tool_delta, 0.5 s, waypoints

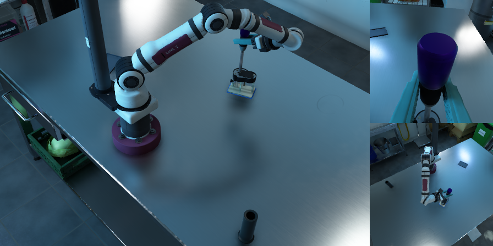R 208 874 1241, -55 48 68, 77 0 63, 29. Camera 1102, 1 73 69, 100 -1 0

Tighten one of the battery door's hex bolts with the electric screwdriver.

R498502500500500500471
